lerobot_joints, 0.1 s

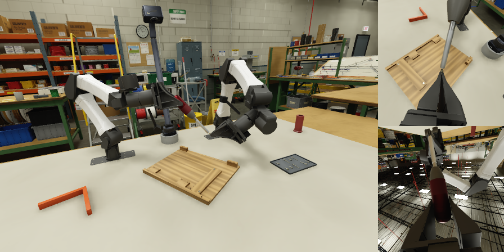R joints 43 -36 149 -31 67 -2, 268 -13 1025, 39 91 13, -91 41 -9, 35. L joints 9 20 101 73 39 66, 329 96 901, -27 -75 -61, -91 40 -9, 1. Camera 891 -222 1161, -88 34 -33, 38 93 -5
{"right_j1.pos": 43.4, "right_j2.pos": -36.1, "right_j3.pos": 149.3, "right_j4.pos": -31.0, "right_j5.pos": 67.0, "right_j6.pos": -2.3, "right_grip.pos": 47, "left_j1.pos": 9.2, "left_j2.pos": 19.6, "left_j3.pos": 100.7, "left_j4.pos": 73.0, "left_j5.pos": 38.8, "left_j6.pos": 66.4, "left_grip.pos": 2}

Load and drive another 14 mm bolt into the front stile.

{"right_j1.pos": 43.4, "right_j2.pos": -36.1, "right_j3.pos": 149.3, "right_j4.pos": -31.0, "right_j5.pos": 67.0, "right_j6.pos": -2.3, "right_grip.pos": 33, "left_j1.pos": 9.6, "left_j2.pos": 19.1, "left_j3.pos": 100.7, "left_j4.pos": 73.0, "left_j5.pos": 38.7, "left_j6.pos": 67.1, "left_grip.pos": 0}
